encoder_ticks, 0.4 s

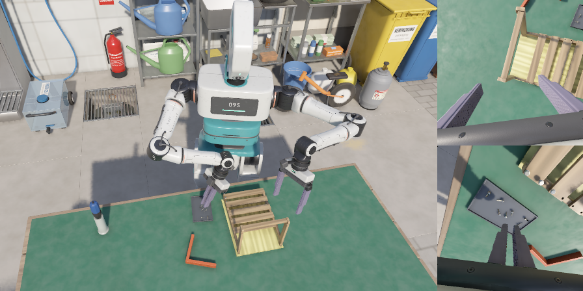R joints 75 15 -109 112 -126 98 -27, 373 -103 67, 29 -33 -90, 76 65 1, 11. L joints 92 59 -83 113 -95 83 2, 489 235 280, 29 -12 -95, -77 -62 -16, 116. Torso joints 408. Base. Camera 1306 -53 1395, -71 0 -71, -5 100 4
2898,2221,804,3322,620,3158,1739,11,3099,2717,1107,3339,964,2989,2074,116,408,0,0,2048

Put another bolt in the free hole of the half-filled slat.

2876,2205,775,3292,588,3142,1741,11,3099,2718,1107,3339,965,2989,2073,116,408,0,0,2048
